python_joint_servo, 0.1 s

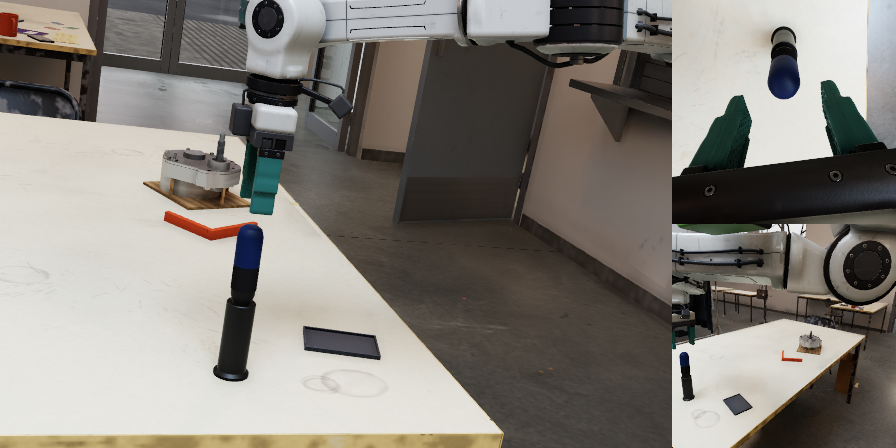R joints -33 92 103 83 87 77 133, 948 -3 248, 1 1 -100, 5 100 1, 61. Torso joints 499. Base. Camera 1256 1110 553, -34 -90 -27, -94 30 17
arm.servo_j([-0.582, 1.598, 1.796, 1.452, 1.519, 1.346, 2.329])
arm.gripper.move(0.061)
torso.move(0.499)
base.move(0.000, 0.000, 0.000)

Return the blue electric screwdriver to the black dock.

arm.servo_j([-0.584, 1.628, 1.773, 1.454, 1.489, 1.375, 2.335])
arm.gripper.move(0.094)
